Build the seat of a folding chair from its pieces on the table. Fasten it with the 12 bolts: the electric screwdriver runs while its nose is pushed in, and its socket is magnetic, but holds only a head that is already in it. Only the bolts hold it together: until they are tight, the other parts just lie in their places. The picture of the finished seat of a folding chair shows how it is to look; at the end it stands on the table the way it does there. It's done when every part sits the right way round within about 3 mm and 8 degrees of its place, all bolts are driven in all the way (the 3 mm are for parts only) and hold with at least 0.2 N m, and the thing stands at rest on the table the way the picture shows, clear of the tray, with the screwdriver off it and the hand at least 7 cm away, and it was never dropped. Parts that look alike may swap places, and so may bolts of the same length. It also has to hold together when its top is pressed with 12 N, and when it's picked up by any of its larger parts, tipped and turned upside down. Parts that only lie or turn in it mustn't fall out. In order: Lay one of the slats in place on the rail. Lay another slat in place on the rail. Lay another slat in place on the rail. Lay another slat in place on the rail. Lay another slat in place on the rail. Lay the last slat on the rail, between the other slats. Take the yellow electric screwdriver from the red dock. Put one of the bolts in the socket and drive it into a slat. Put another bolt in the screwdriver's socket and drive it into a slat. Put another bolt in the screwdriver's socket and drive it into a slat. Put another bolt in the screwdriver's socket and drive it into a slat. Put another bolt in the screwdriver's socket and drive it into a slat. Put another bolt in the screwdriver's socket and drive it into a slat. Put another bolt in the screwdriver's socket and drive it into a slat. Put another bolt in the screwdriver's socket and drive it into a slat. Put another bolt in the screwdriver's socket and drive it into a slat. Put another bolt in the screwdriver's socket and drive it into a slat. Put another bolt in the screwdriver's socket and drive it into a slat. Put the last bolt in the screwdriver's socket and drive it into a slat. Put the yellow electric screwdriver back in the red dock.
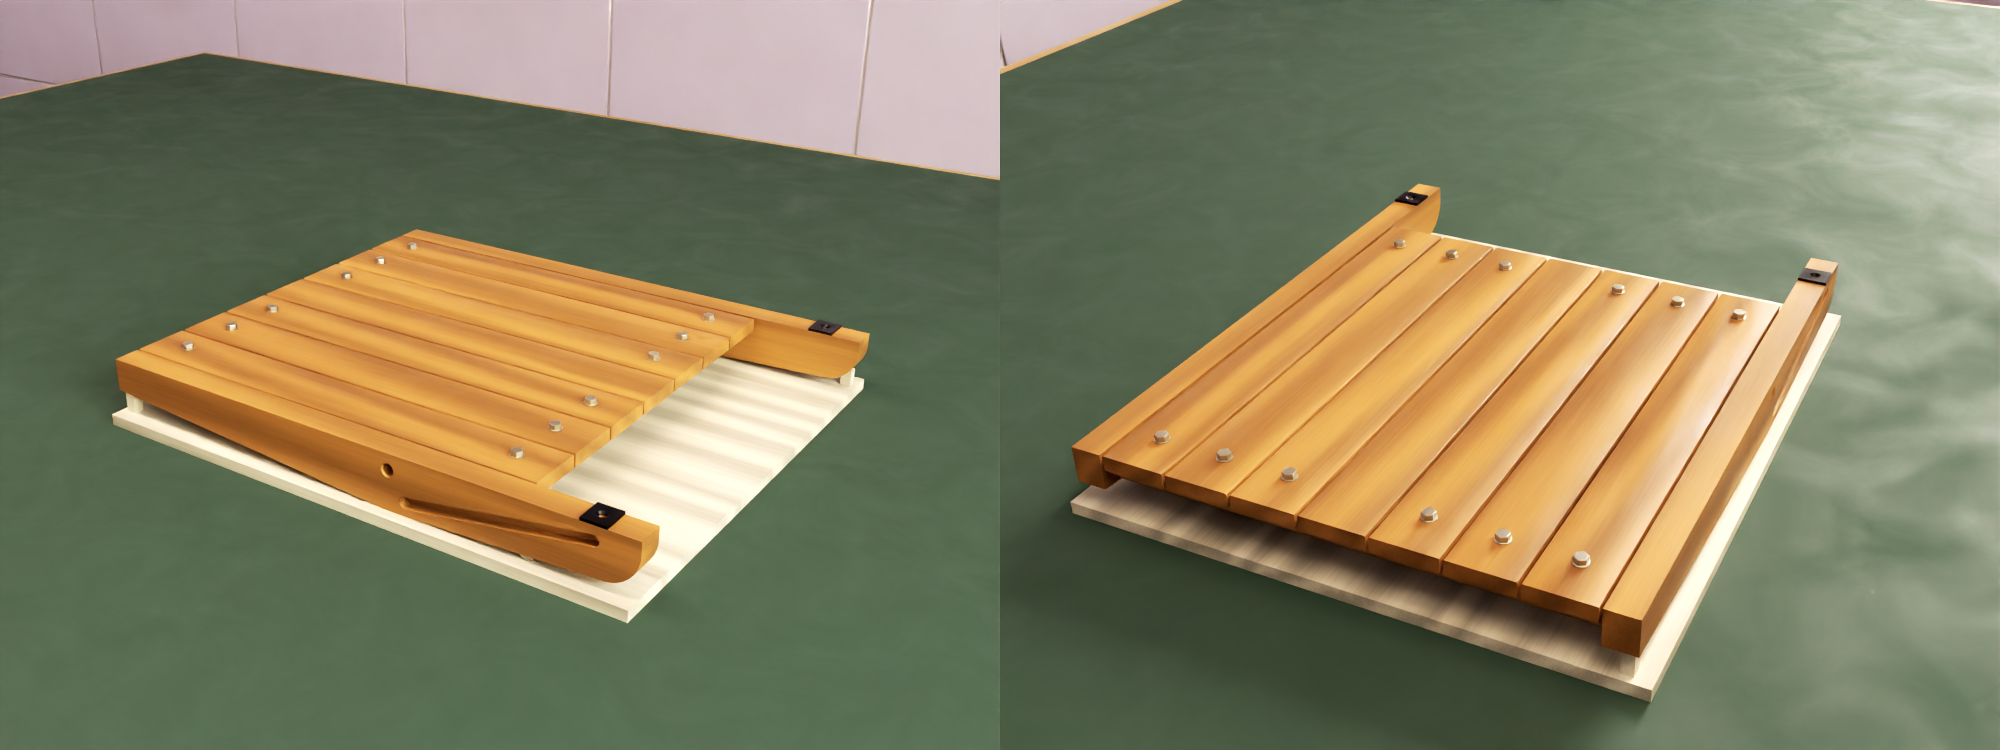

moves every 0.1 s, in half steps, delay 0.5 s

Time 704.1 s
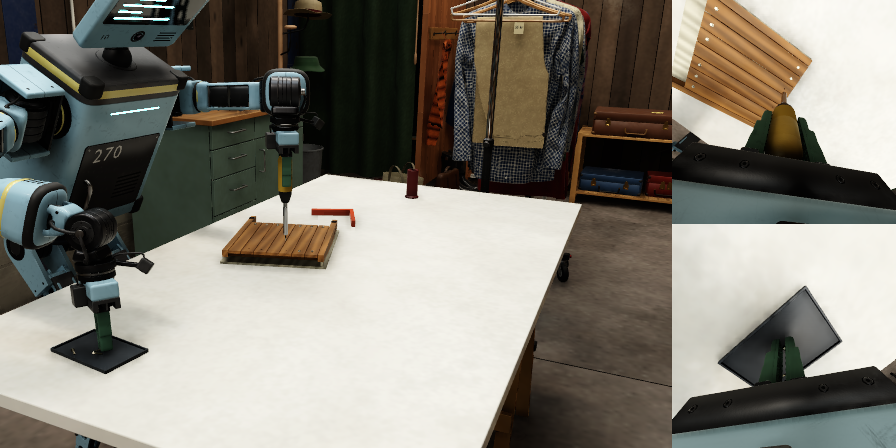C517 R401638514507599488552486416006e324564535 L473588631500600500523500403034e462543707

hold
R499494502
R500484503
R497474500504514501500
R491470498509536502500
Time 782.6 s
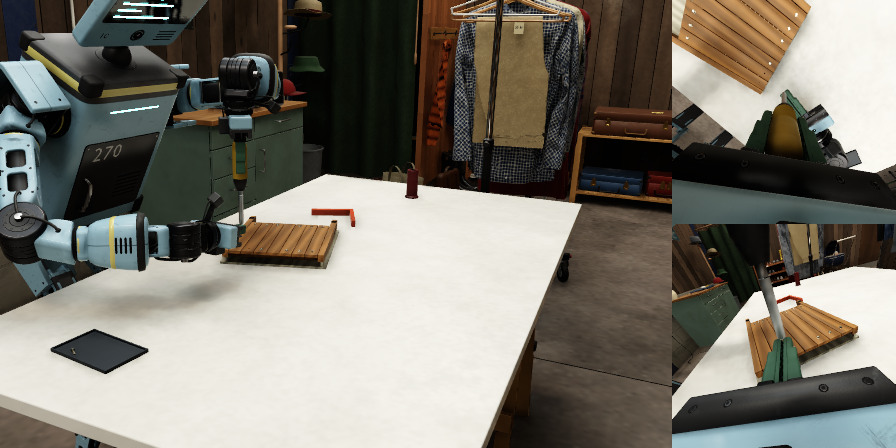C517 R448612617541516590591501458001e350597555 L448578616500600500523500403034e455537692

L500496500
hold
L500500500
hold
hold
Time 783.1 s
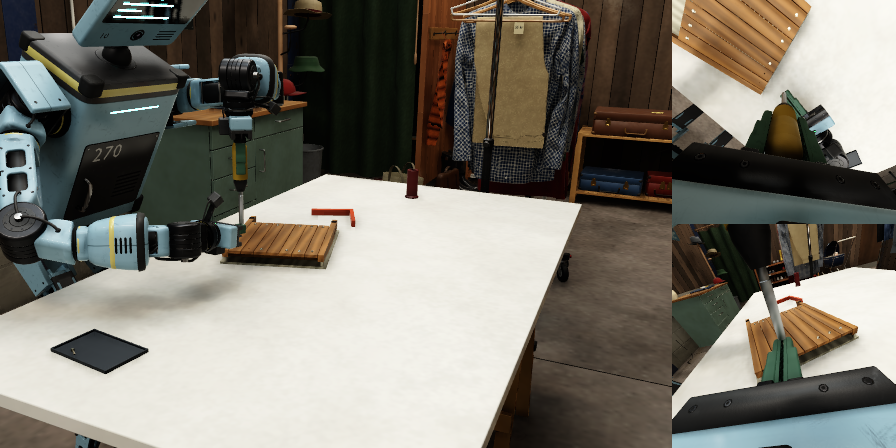C517 R448612617541516590591501458002e350597555 L448578616500600500523500403034e455537692

hold
hold
hold
hold
hold
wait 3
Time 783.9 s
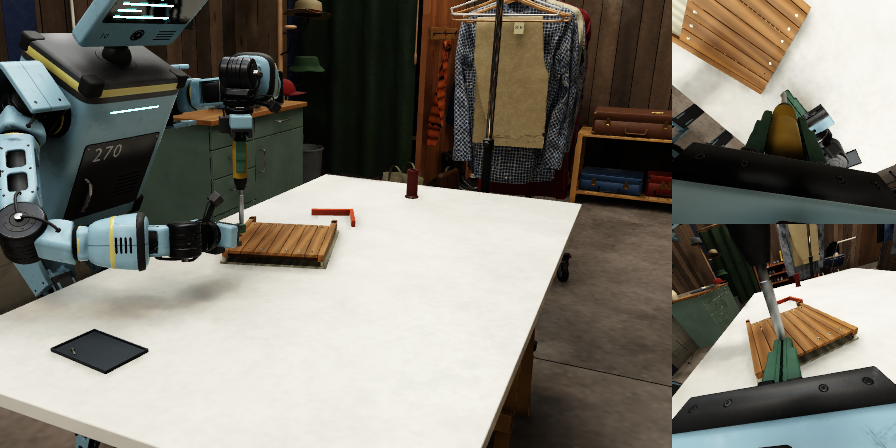C517 R448612617541515590591501458001e350597555 L448577616499600500523500403034e455537692

hold
R500498500500500500515
R500498500500500500514
R500498500 L497500500500500500500
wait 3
L500498500
hold
hold
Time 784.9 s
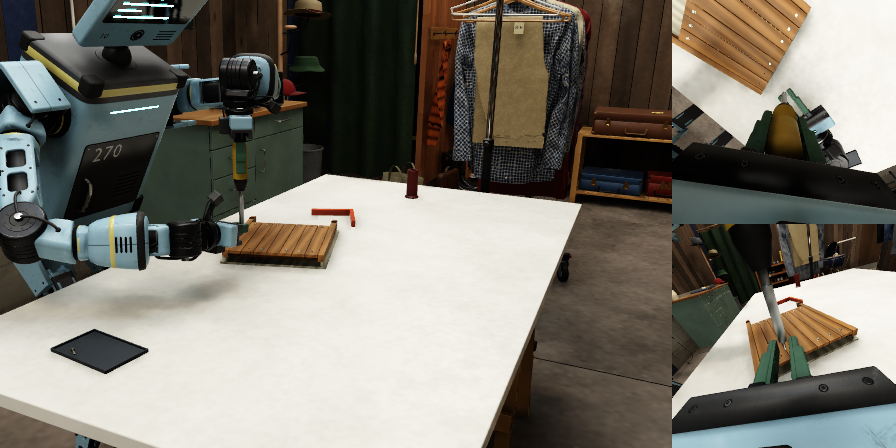C517 R448611617541515590591501458015e350597555 L448578616500600500523500403034e455537692

hold
L500494500
L498480499
R496500495 L496474505
R488498476 L490490523
R477500453494500498500 L485514541
R463506430479498494500 L481538553
R450514413465494494503 L477548558
R447518408458492493500 L478548553e520524547
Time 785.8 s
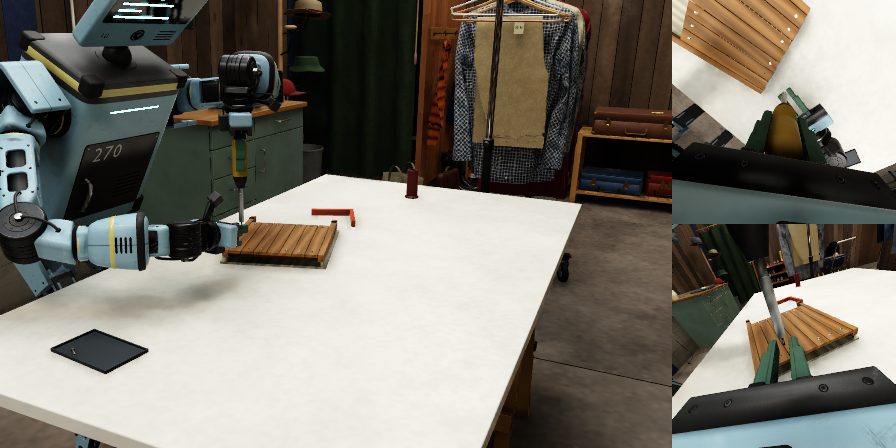C517 R448612616541515590591501458015e349597555 L447574617500600500523500403034e455536692

R447520411455490494495 L482538541
R450516410455488494500e462446464 L487524528
R450512410455486494500 L494510515
R448514409456486495500 L497502508
R445516409458484496500
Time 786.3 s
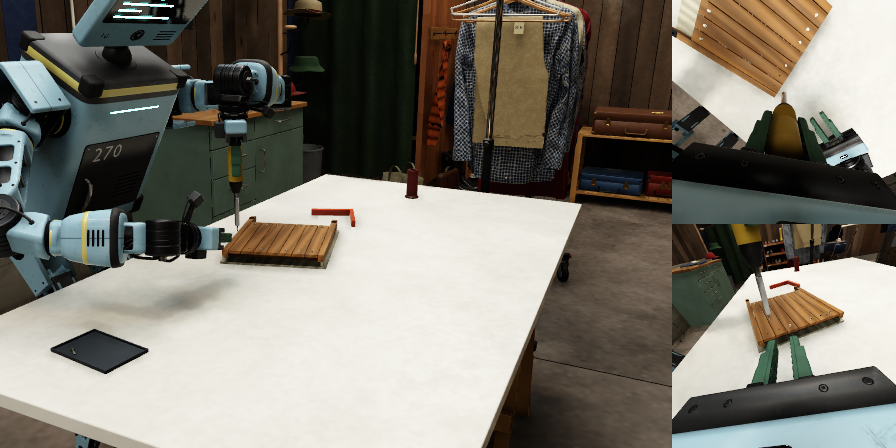C517 R438614597540533586592488462018e339589546 L443584630500600499523499403034e461542704

R442518407457482498500
R442518404456480499500
R443518405457478501503
R447518408459478502500e479468492
R447516403460478503496
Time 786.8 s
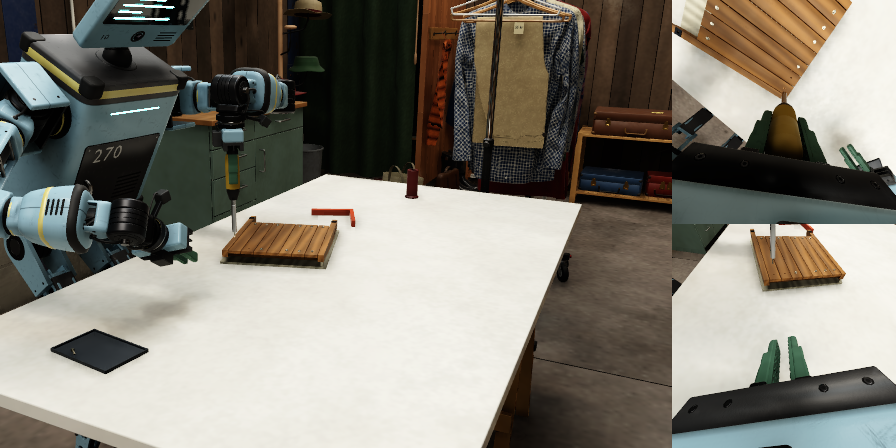C517 R423618573532564570594470483013e329577539 L441588634500600500523500403034e462544708

R448512399459476505495
R450512400460474507500 L500500500
R450510403461474509500
R449510405463474510500
R448508406464474511500
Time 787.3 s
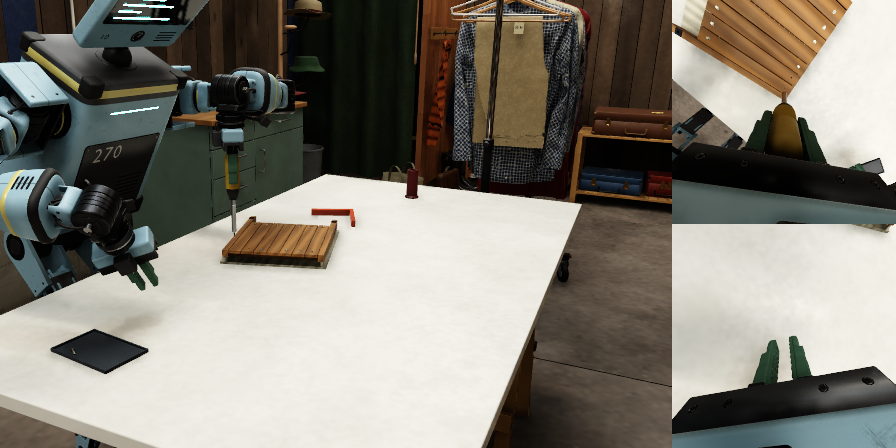C517 R408623546521587545594470515012e321568536 L441588634500600500523500403034e462544708

R453510415467476511500
R461510431473482510500
R473508455482488507500
R486504475489492504500
R494502491
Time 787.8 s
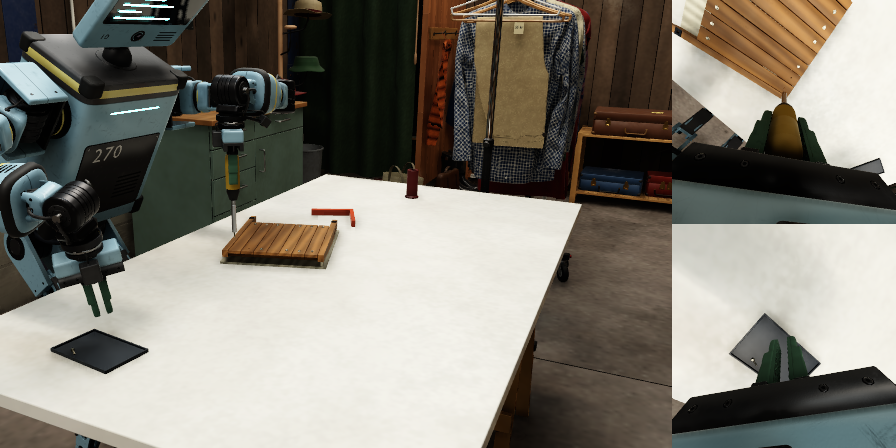C517 R393626517505599512587490548011e318564536 L441588634500600500523500403034e462544708

R498500499
hold
hold
hold
hold
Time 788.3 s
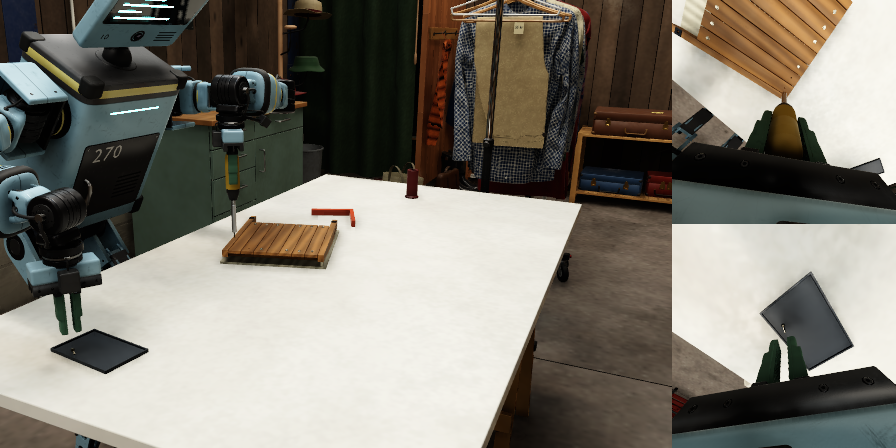C517 R388628509500600500583500556011e316563536 L441588634500600500523500403034e462544708

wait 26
R499506504504512501500
R497514508512528501500e506500499
R495522514518544503500
R495526516521554506500
R495530516521552508500
R496526512517544508500
R498524509511526506500
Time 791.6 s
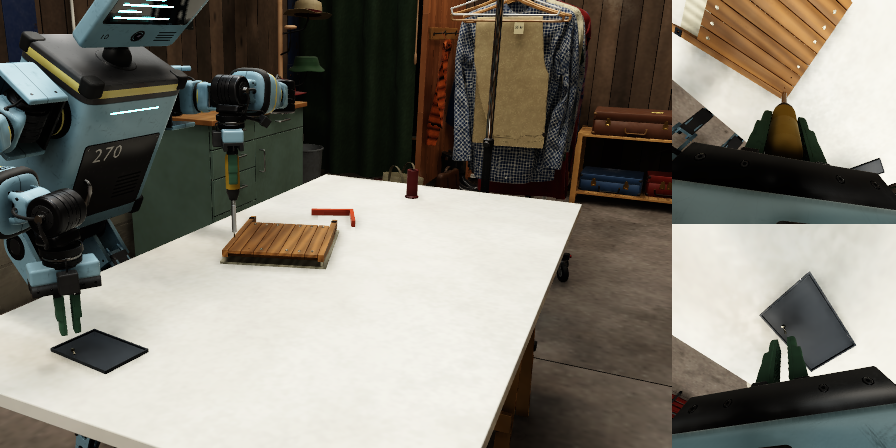C517 R387629510500600504588498547011e317563536 L441588634500600500523500403034e462544708

R499520504503510502500
R499514502
R500510500
hold
R500502500500500500496
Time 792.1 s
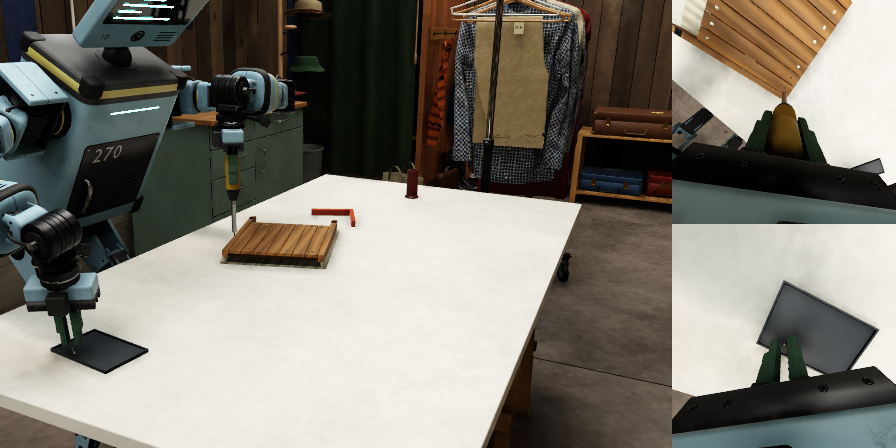C517 R386637513498598521600500507011e320567536 L441588634500600500523500403034e462544708

hold
hold
hold
hold
R504502505500500500497
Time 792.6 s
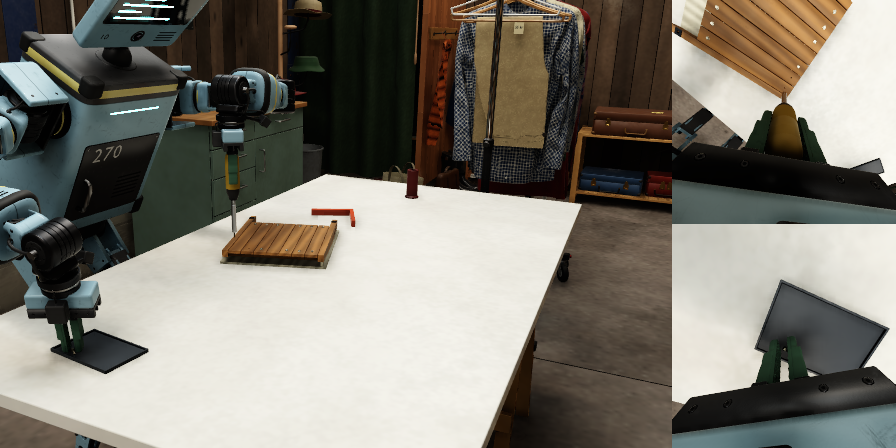C517 R387638513499598520600500507007e320568536 L441588634500600500523500403034e462544708

R510502510
R512502511
R508502509502500501507
R505502506
R503502502501500498514
R500502500501500498504
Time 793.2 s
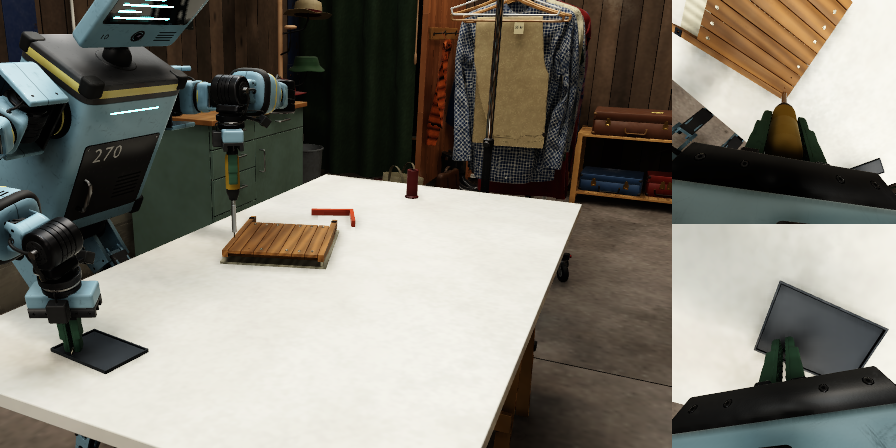C517 R387638514499598520600500507006e320568536 L441588634500600500523500403034e462544708

hold
hold
hold
R502496501
R503486500498498499500
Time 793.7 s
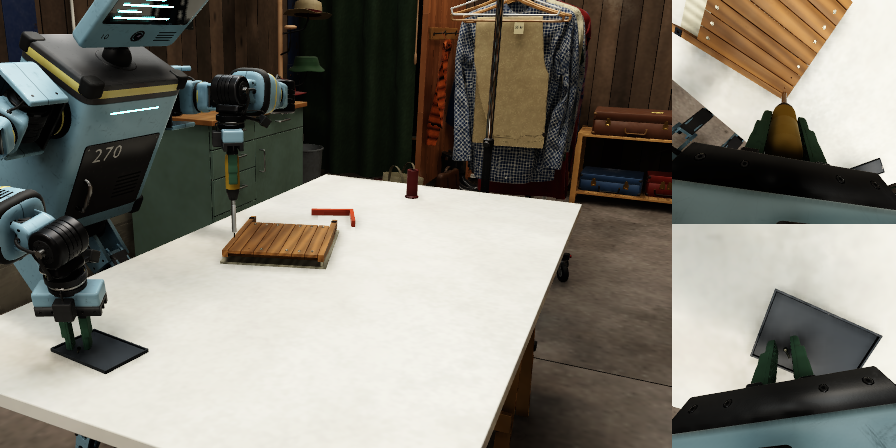C517 R389638515499598521600500507018e321569536 L441588634500600500523500403034e462544708

R504476495494488498500
R503470490491476496500
R504470488486464492500
R505474486483456492500
R504476488482454494500
R504478488482456497500
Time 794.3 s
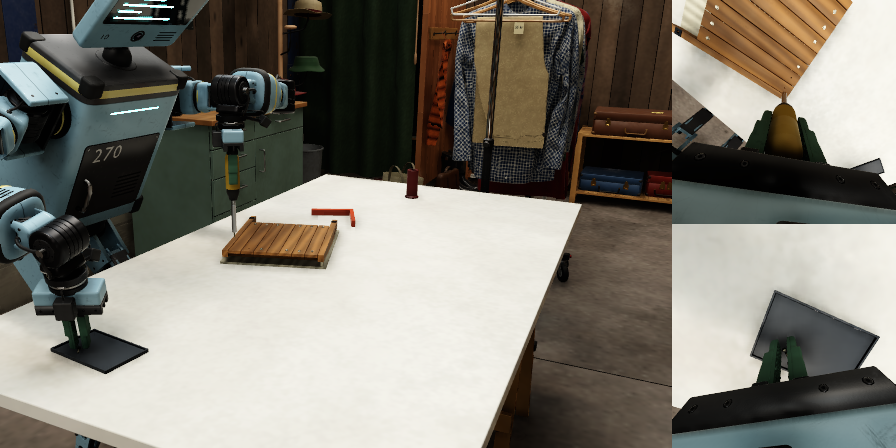C517 R389636515499598520600500508010e321568536 L441588634500600500523500403034e462544708

R504482491487468498500e495486496
R504490495491480498500
R501494496496490499500
hold
R500500500
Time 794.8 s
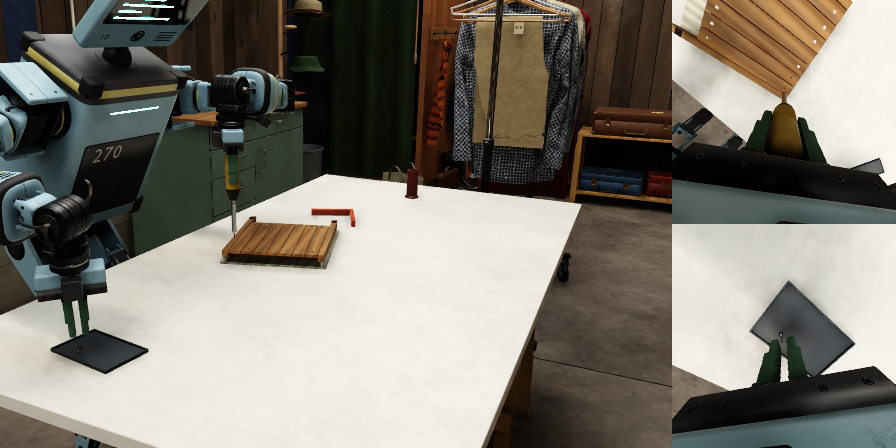C517 R390629512500600504588498547010e318565536 L441588634500600500523500403034e462544708

hold
hold
hold
hold
hold
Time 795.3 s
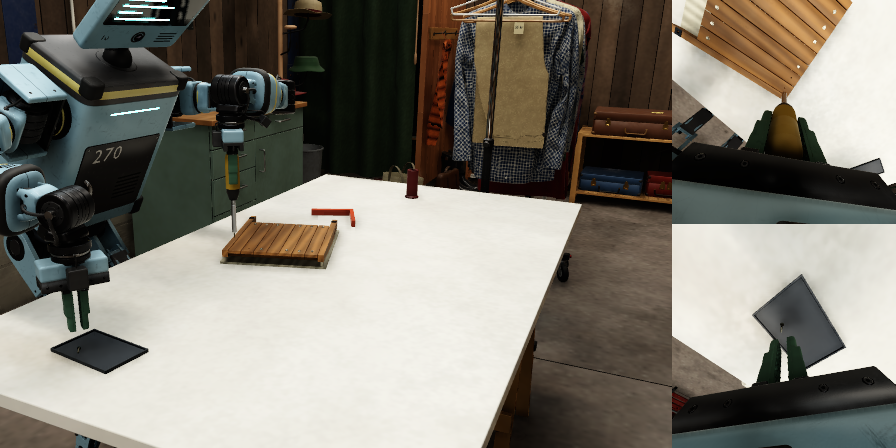C517 R391627511500600500583500556010e318563535 L441588634500600500523500403034e462544708

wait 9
R500502500500502500500 L503502500
R497508500500510500500 L506514499
R497516500500518500500 L506522499
R497522498500526500500 L503524500
R498526496500532500500 L502518501
R498526496500532500500 L500514500
R500524497500528500500 L500510500
R498524499500518500500 L499508502
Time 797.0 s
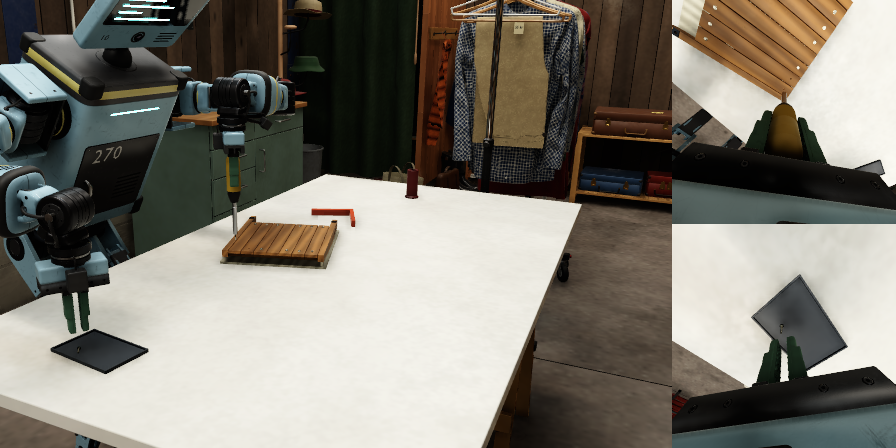C517 R390629511500600500588500547010e318564535 L442591634500600500523500403034e462546708

R498522499500510500500 L499506502e500496503
R499518502 L500506500
R500512503 L500504500
R500510503 L500504500
L500502500
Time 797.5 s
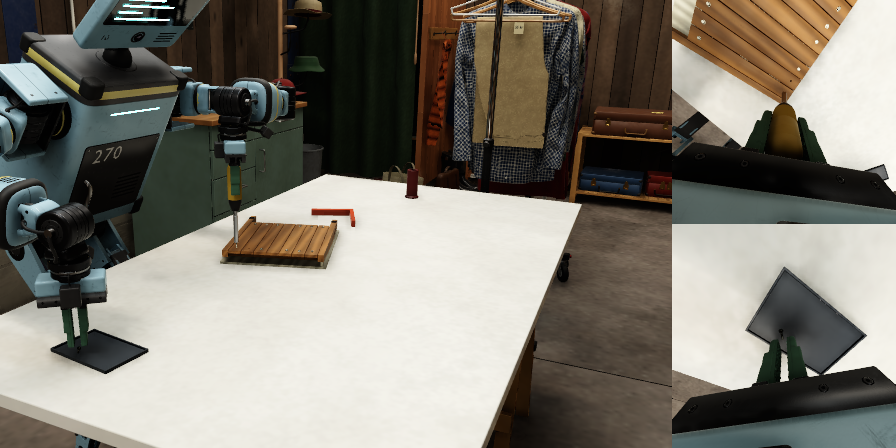C517 R390636510500600500597500525010e319566536 L442595634500600500523500403034e462548708

hold
L500500500
hold
L499498502
hold
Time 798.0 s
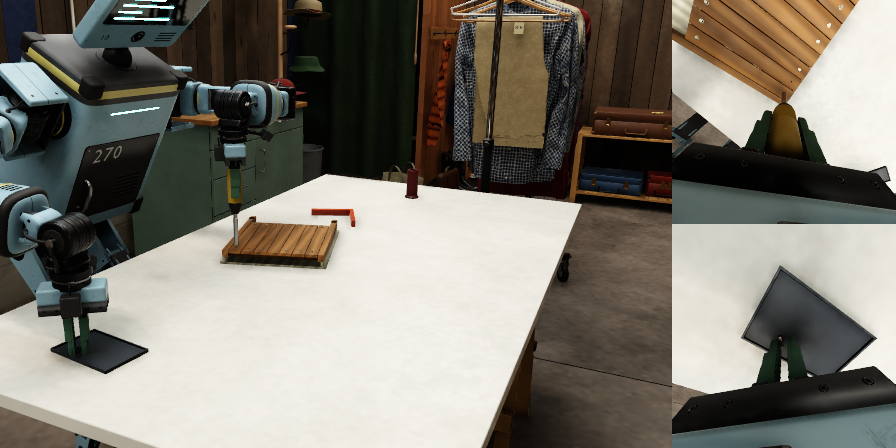C517 R390639510500600500597500524010e319567536 L442597634500600500523500403034e462548708

L498498499
hold
L501498498
hold
hold
hold
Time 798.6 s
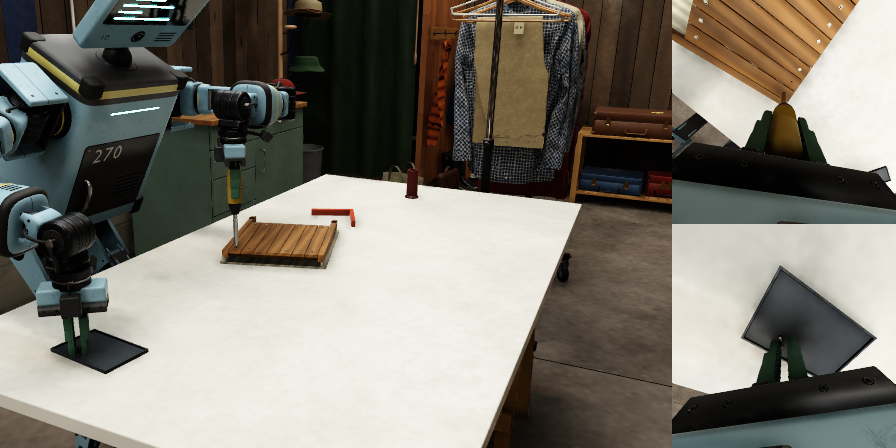C517 R390639510500600500597500524010e319567536 L442597634500600499523500403034e462549709

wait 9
R500502500500500500490 L500500500
L502504501
L502506501
L502508501
L502512501
L502512501
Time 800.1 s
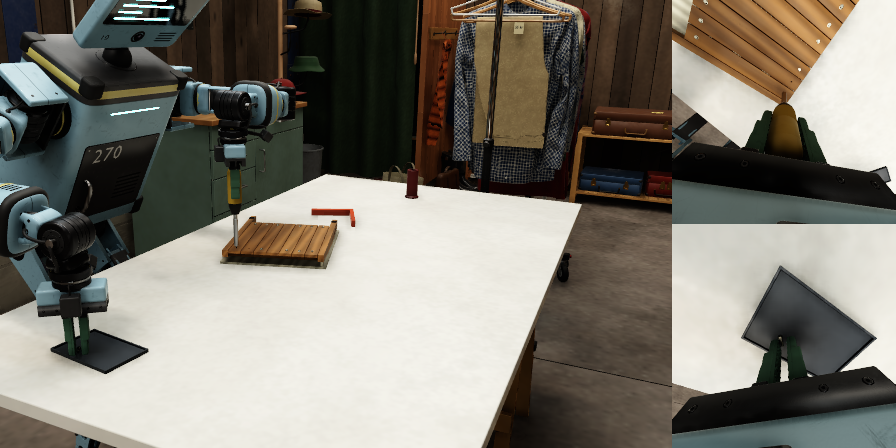C517 R390639510500600500597500524005e319567536 L442597634500600500523500403034e462549708

L501510498
hold
R500500500
R500484500
R503464502501500498500 L500508500
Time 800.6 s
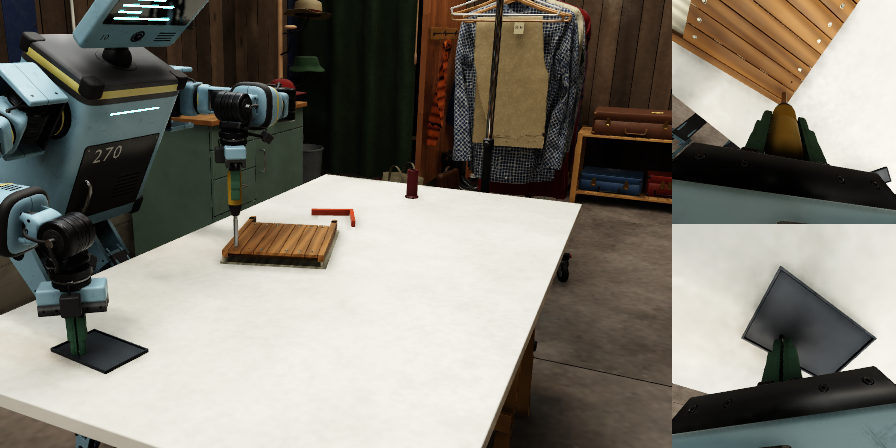C517 R390639510500600500597500524002e319567536 L442598634500600499523499403034e462549709

R514452518508504496500
R525454541515508494500 L500510500
R535468563522512491500
R543484579527514490500 L502510501
R547490587530514490500e514506501
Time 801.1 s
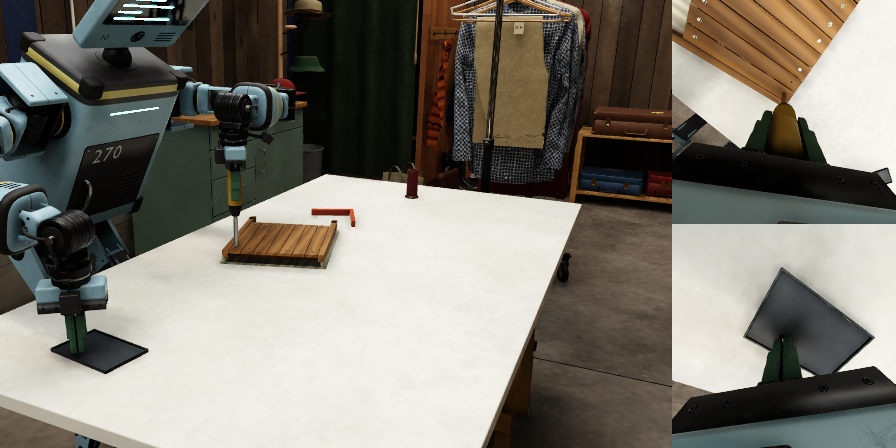C517 R390635511501600500597499524002e318566536 L442598634500600500523500403034e462549708

R550488590533514489500 L500510500
R550486587533516489500
R549486589533516489500 L500512500
R544484585533514492500 L500510500
R543484582533512492500
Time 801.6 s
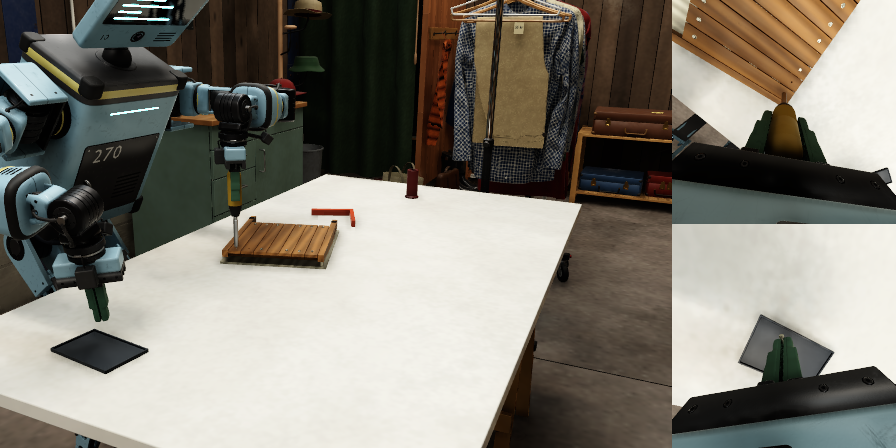C517 R399627528509598520598488512002e320566536 L442598634500600500523500403034e462549709

R545486583535512493500
R547488587534514495500e521520506 L499508502
R549490589534514495500 L499510502
R551490588534512495500
R549490584535510496500
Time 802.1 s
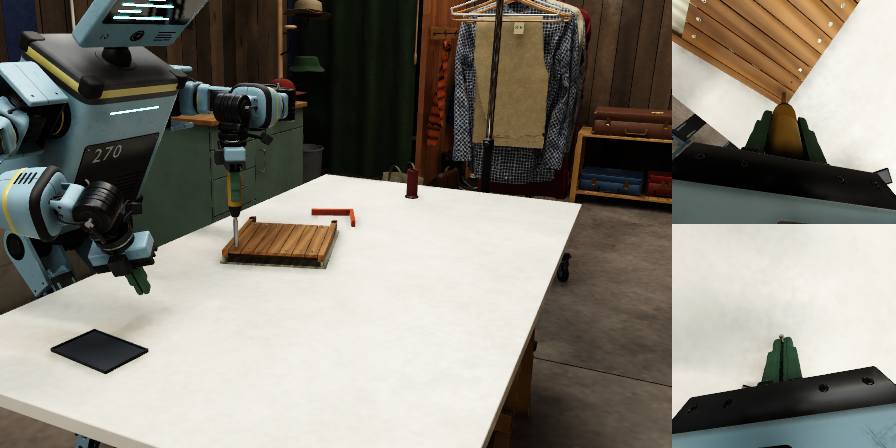C517 R413623554523584549597479492002e324571537 L442599634500600500523500403034e462549708

R546488582535510496500 L500508500
R546486579535510496500
R546482579535510496500e528534519 L500510500
R549484579534508498500
R549488579536506499500
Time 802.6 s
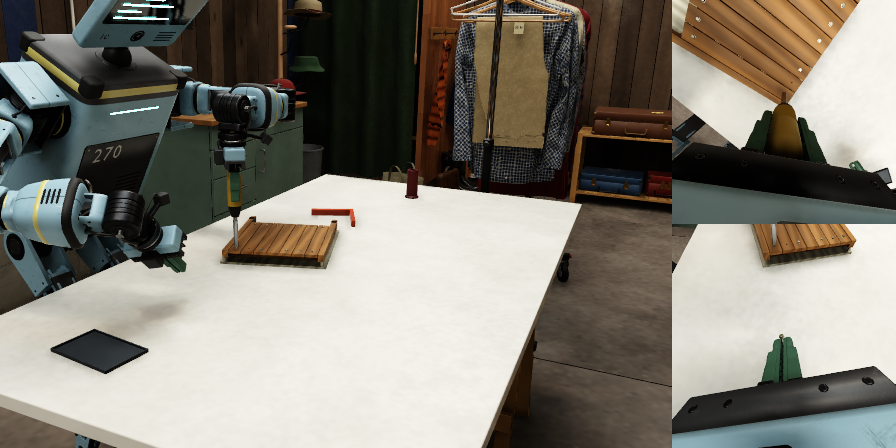C517 R425620576531566568595480476002e331579540 L441599634500600499523499403034e462550709

R545488576536506499500
R542486574536506499500
R539486569531506498500 L500510500
R534488558526504499500
R525492541519502502500 L499510502
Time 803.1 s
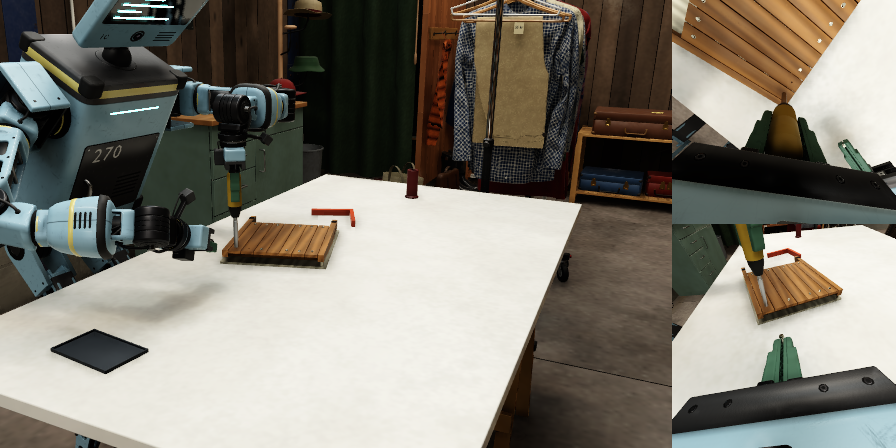C517 R439616600539538584592490462002e340589546 L442599634500600500523500403034e462550709

R515496524512500501500 L499510502
R507500510506500499500
L500510500
hold
hold
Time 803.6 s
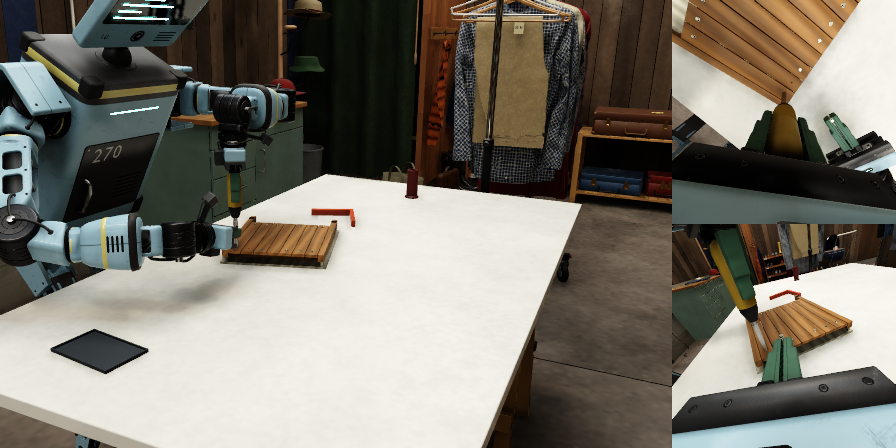C517 R448613615541517589591500458002e348599555 L441599634500600499523499403034e462550709

hold
L502510501
hold
hold
L500510503
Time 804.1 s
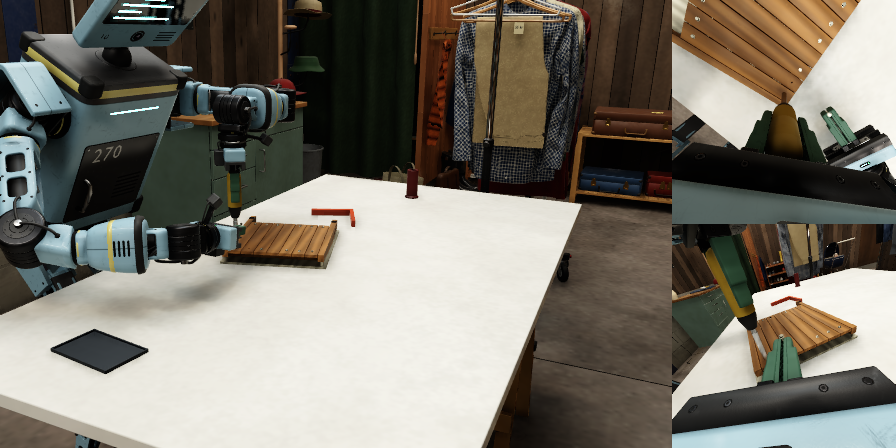C517 R448613616541515590591500458002e349601557 L442599634500600500523499403034e462550709

hold
hold
hold
hold
hold
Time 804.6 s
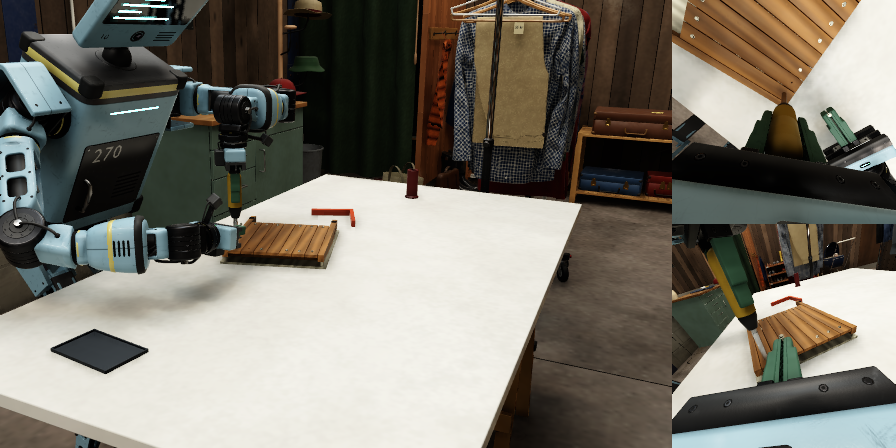C517 R448613616541515590591500458002e349601557 L442599634500600499524499403034e462550709

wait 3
L500508500
L500500500500498500500
L502494501500494500500
L502490501500490500500
L502486501500488500500
hold
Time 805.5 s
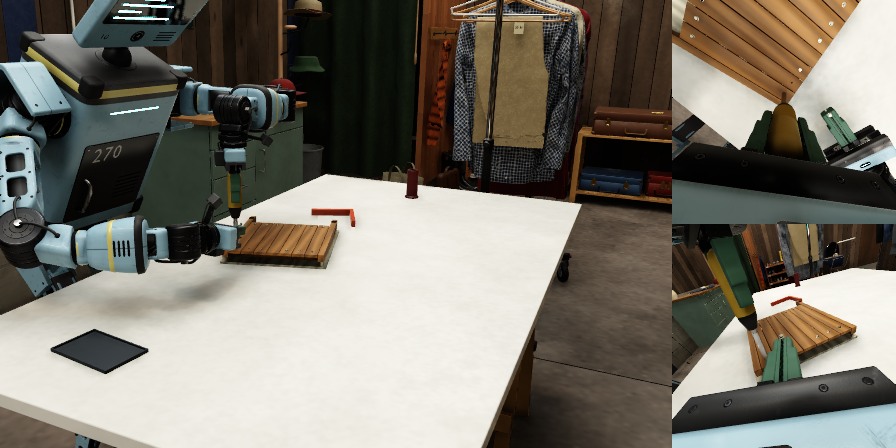C517 R448613616541515590591500458002e349601557 L442599634500600499523499403034e462550709

hold
hold
hold
hold
hold
